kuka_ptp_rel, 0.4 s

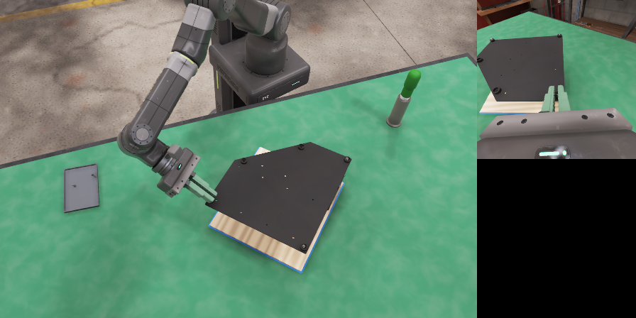R joints 60 56 51 57 83 74, 504 -474 150, 69 46 -56, 55 -84 0, 6. Torso joints 380. Camera 996 -699 1057, -49 31 -81, 53 85 0

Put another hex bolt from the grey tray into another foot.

PTP_REL {A1 2.94, A2 3.17, A3 -0.56, A4 9.73, A5 4.75, A6 -4.24}
GRIP(3.5)
